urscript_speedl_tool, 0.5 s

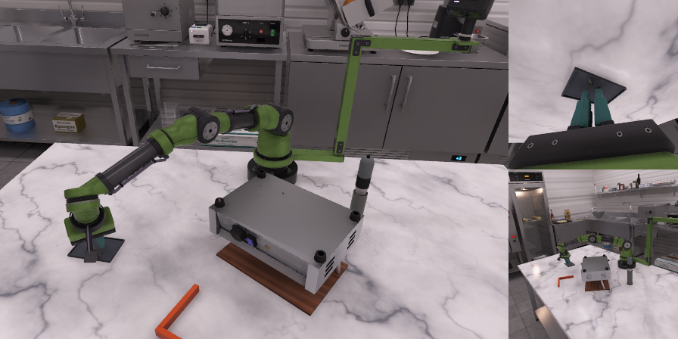R -381 629 647, -22 90 37, -86 0 -51, 11. Camera 666, 1 53 85, 100 -2 0

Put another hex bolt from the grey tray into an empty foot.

speedl(in_tool([0.007, -0.001, 0.015, -0.01, 0.00, -0.02]), a=5)
rq_move(225)
